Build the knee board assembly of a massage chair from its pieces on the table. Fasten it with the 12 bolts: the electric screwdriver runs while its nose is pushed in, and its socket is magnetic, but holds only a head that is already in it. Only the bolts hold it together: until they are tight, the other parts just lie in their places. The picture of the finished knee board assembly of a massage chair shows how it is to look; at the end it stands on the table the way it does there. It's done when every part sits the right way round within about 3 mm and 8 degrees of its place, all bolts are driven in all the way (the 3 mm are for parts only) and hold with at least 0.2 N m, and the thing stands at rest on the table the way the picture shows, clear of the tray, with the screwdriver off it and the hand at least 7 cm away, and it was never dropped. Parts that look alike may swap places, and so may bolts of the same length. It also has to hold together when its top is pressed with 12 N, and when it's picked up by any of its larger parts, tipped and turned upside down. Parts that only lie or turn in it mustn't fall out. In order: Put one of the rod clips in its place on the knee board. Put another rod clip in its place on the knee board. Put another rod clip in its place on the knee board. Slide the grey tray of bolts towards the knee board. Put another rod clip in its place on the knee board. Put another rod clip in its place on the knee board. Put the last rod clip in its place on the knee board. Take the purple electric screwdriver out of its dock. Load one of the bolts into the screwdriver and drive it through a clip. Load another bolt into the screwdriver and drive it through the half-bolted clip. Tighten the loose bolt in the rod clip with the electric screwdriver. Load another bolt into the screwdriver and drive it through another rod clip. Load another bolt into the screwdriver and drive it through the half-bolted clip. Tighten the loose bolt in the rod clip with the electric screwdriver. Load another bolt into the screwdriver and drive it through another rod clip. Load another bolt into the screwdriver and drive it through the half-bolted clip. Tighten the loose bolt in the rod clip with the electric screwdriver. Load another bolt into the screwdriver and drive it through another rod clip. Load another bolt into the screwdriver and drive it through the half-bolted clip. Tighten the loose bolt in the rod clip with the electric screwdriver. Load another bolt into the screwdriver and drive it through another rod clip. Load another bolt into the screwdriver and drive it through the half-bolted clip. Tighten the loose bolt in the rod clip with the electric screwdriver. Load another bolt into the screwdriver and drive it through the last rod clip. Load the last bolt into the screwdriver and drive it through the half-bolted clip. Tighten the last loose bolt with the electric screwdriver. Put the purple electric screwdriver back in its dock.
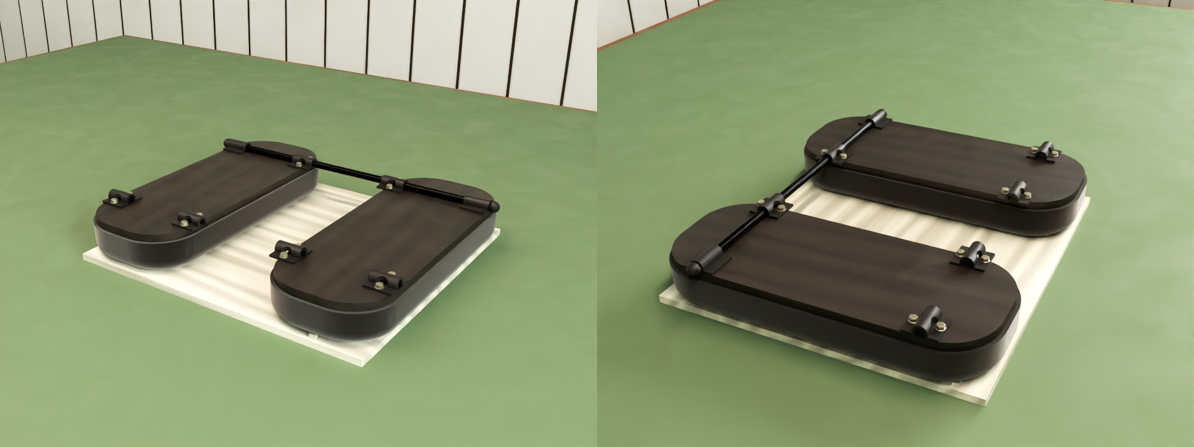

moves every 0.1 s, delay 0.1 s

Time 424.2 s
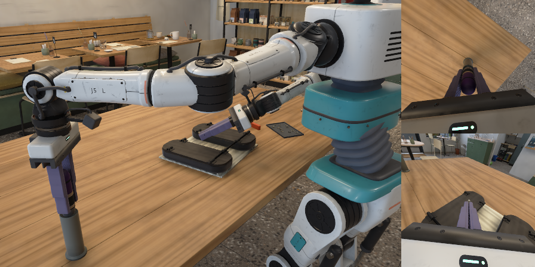C524 R498624516411546494493499600002e617578563 L428608398500600500498500400032e503540395

R500520500499500500500
R501512501
R501506502
hold
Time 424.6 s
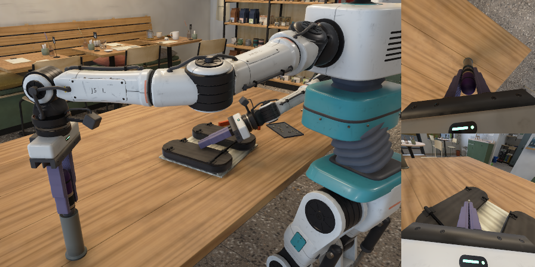C524 R498628515411544493493500600002e619581560 L428608398500600500498500400032e503540395

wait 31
L500499500
L499490500
L499477500
L499463501
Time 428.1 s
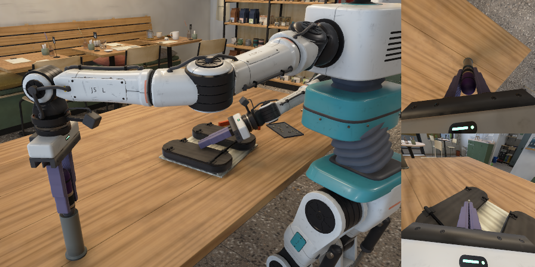C524 R498628515411544493493500600002e619582560 L427606398500600500498500400032e503539395

L500454501
L499449501
L499449502
L505455512500503499500
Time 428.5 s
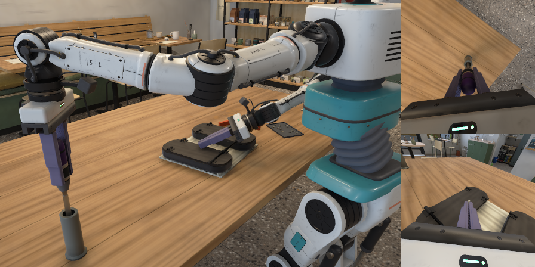C524 R498628515411544493493500600002e619582560 L427585398500600501498501400032e500535397

L513463523499508499500
L520473533499516500500
L525483541500525500500e511497488
L528490543501531499500
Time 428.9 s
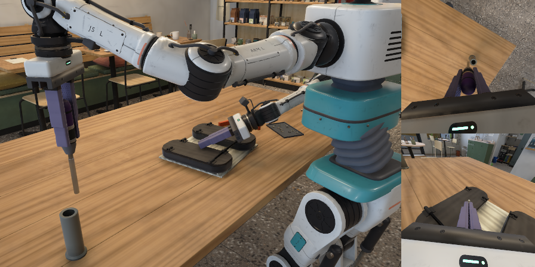C524 R498628515411544493493500600002e619581559 L434571409499600499480499402032e502534395

L529493543501534498500e508494491
L528494543501535499500
L527494542501535499500e502494498
L525495543501535499500
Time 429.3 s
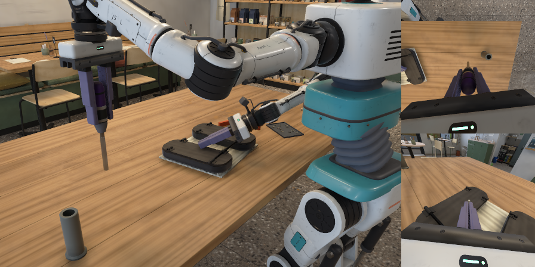C524 R498628515411544493493500600002e619581559 L446568428499600499435499424032e505532393

L525498544501535499500
L526499545500535499500
L526499544500535499500
L527499544501535499500
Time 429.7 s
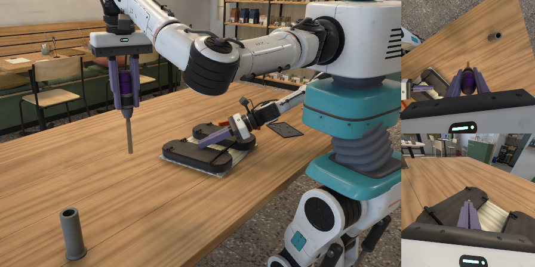C524 R498628515411544493493500600002e619581559 L456567444500600499408499460032e503531394

L527500543501535499500
L526500543500535499500
L526501544500535499500e483499522
L525502544501535499500
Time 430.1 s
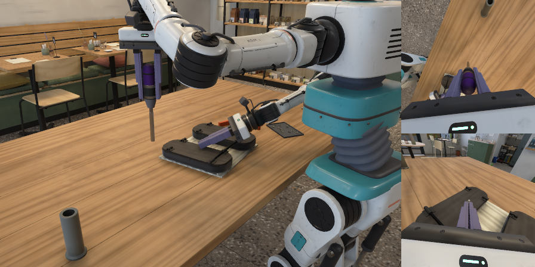C524 R498628515411544493493500600002e619581559 L469567464500600499402500519032e495529403

L525503543501535499500
L525504542501534500500
L526506542501534500500
L526508542500534500500
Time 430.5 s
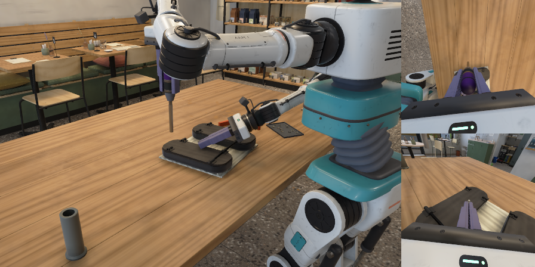C524 R498628515411544493493500600002e619581559 L480569483499600499425500566032e488528415

L525509541500534500500
L524512541500534499500
L524514540501534499500
L523518537501530500500
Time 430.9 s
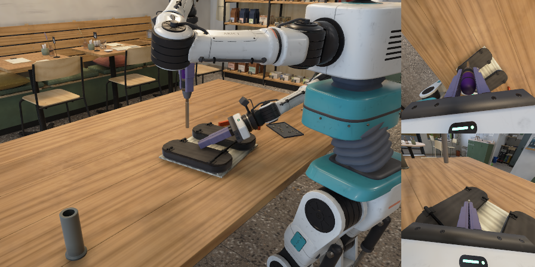C524 R498628515411544493493500600002e619581559 L491573501500600499468501595032e482528432

L521522532501525500500
L515524524500517500500
L509524516500509500500
L504520508501504499500
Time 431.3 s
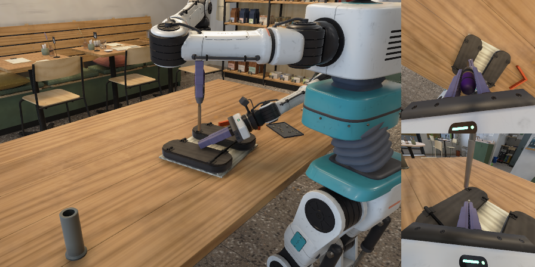C524 R498628515411544493492500600002e619581559 L498583513499600499500501600032e481531443

L501514502
L500507499
hold
L500500500
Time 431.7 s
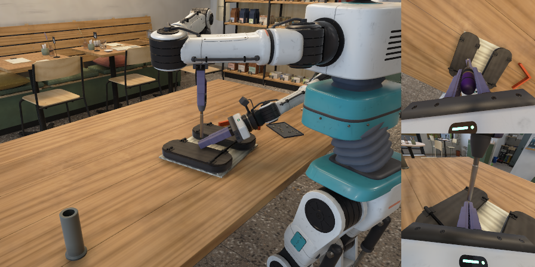C524 R498628515411544493493500600002e619581559 L499589514500600500502500600032e481532443

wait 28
L498500500
L495502500
L494504500
L495505501
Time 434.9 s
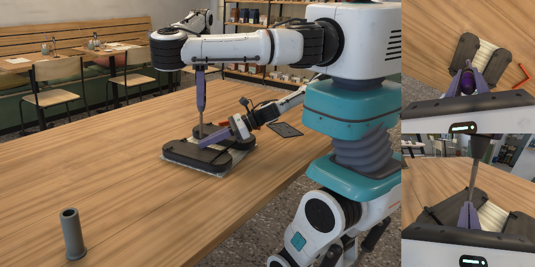C524 R498628515411544493492500600002e619581559 L498590514500600500502500600032e481533442

L497504501
L499502501
L500501500
L500501500
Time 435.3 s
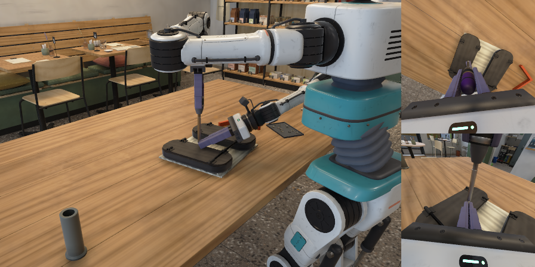C524 R498628515411544493492500600002e619581559 L497591515500600500502500600032e481533442

L500501500
L500501501
hold
hold
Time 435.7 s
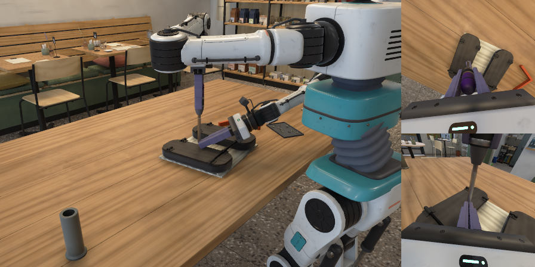C524 R498628515411544493492500600002e619581559 L497592515500600500502500600032e481533442

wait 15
L499501500500500501500
hold
L497501500
L496501500
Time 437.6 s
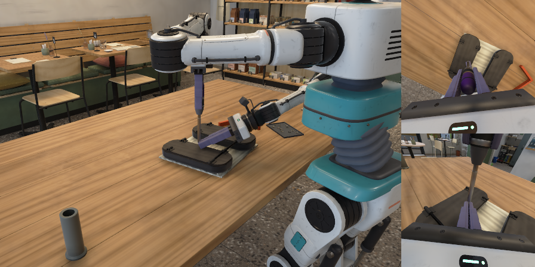C524 R498628515411544493492500600002e619581559 L497592515499600500502500600032e481533442

L497501499
L499500498
L501500498
L502500498
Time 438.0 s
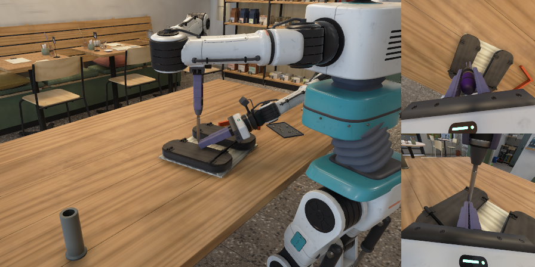C524 R498628515411544493492500600002e619581559 L496592514500600501502499600032e481533441

L501500499499497501500
L501500501499494500500
L500500503499491499500
L500500504499489499500
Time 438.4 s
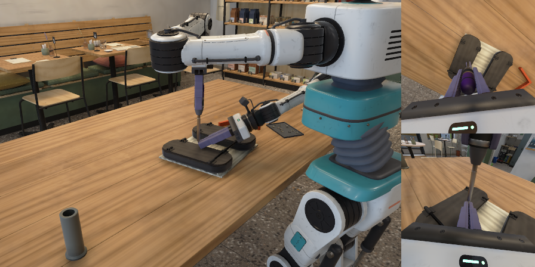C524 R498628515411544493492500600002e619581559 L497592514498600500496500600032e481534442

L500500503500496500500
L499499501501505500500
L497498500501512500500
L496498500501516500500
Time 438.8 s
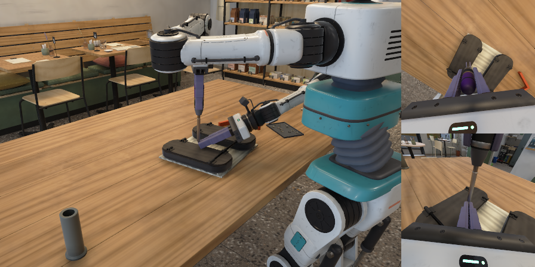C524 R498628515411544493493500600002e619581559 L497592515499600499495501600032e481534443

L497499500501516500500e500496496
L500499500501513501500
L501499500500504502500
L501499500500493501500
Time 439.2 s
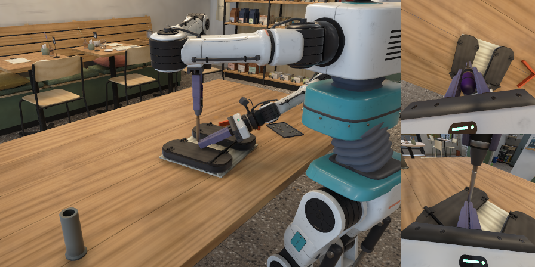C524 R498628515411544493493500600001e619581559 L496592515499600500515500599032e481533442

L500499500501490500500
hold
hold
hold
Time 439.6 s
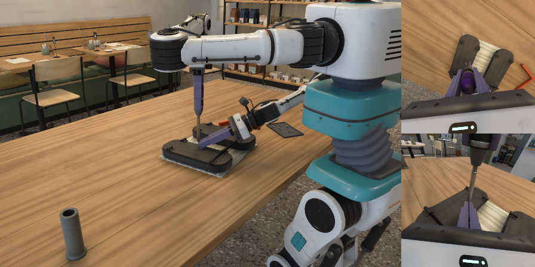C524 R498628515411544493493500600001e619581559 L496592515499600500506500600032e481533442

L500499501500500500500
hold
hold
hold
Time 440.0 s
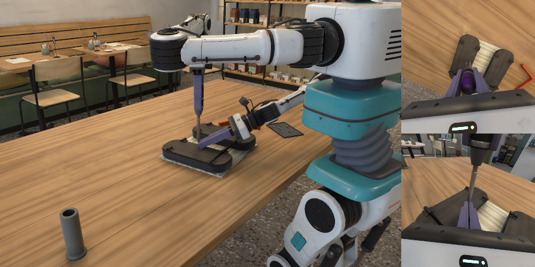C524 R498628515411544493493500600001e619581559 L497592515499600500506500600032e481533442

hold
hold
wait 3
R502506502500500498514
R502506502500500498507
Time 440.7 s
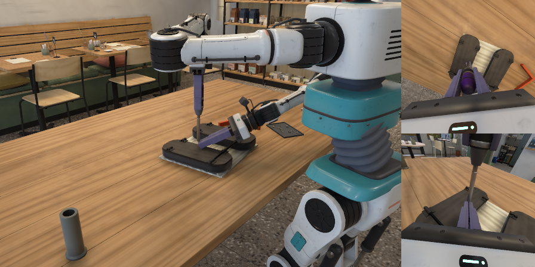C524 R498628515411544493493500600001e619581559 L497592515499600500506500600032e481533442

hold
hold
R501506502
hold
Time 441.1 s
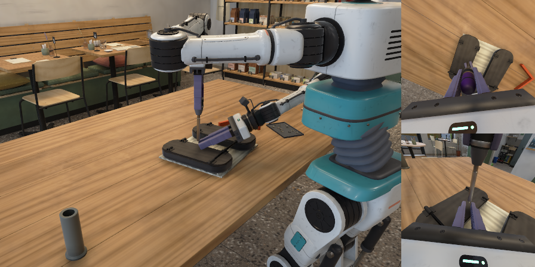C524 R498628515411544493492500600012e619581560 L497592515499600500506500600032e481533442

hold
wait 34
L500498500
L500491500
L496486499
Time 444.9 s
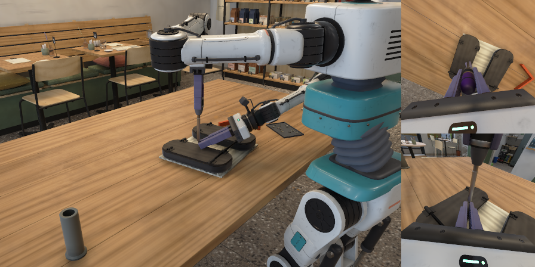C524 R498628515411544493492500600006e619581560 L497591515499600500506500600032e481533442

L482488497
L468493495
L463499494
L465503494
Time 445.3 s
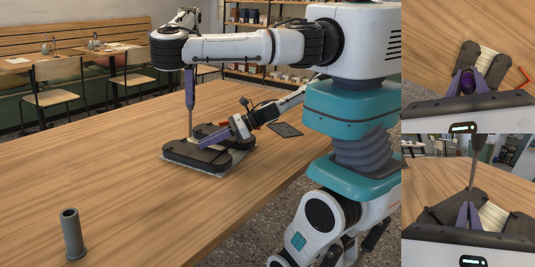C524 R498628515411544493492500600006e619581560 L485588513499600500506500600032e481532439

L471506495
L478508496
L487510497
L495509499
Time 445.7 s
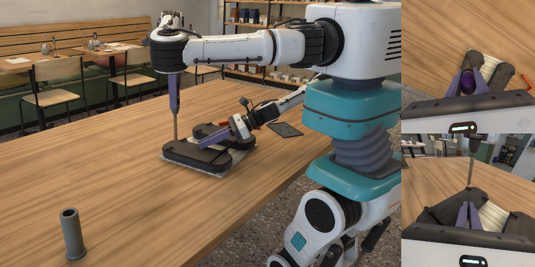C524 R498628515411544493492500600006e619581560 L476591511499600500506500600032e482533437

L499505500
hold
hold
hold
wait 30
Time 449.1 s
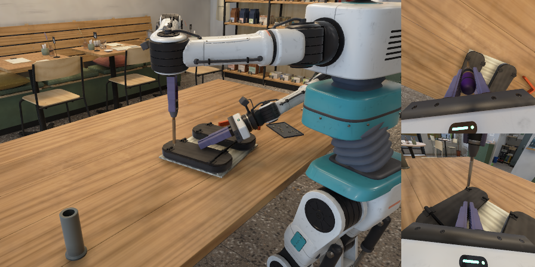C524 R498628515411544493492500600006e619581560 L476593511499600500506500600032e482533436

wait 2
L498500500
L495503499
L494505499
L495506499
L497505500
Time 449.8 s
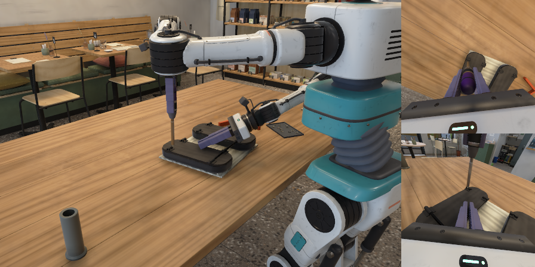C524 R498628515411544493492500600006e619581560 L474594510499600500506500600032e482534436

L499503500
L500502500
L500502500
L499502500
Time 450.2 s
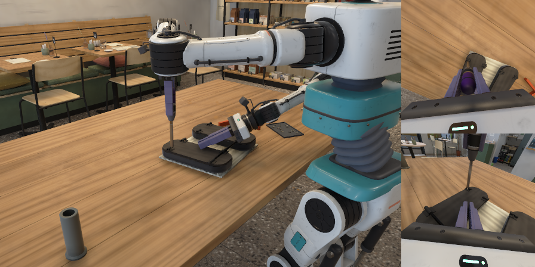C524 R498628515411544493492500600006e619581560 L473596510499600500506500600032e482534436

L499502500
hold
hold
L500500500
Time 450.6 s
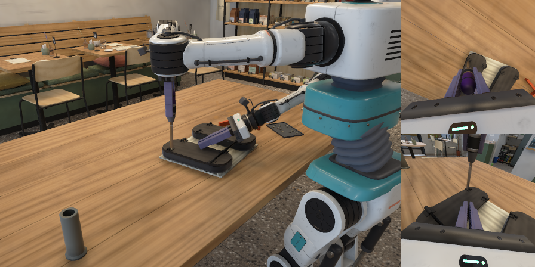C524 R498628515411544493492500600006e619581560 L473597510499600500506500600032e482534436

hold
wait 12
L500500501
L501500501
L501501501
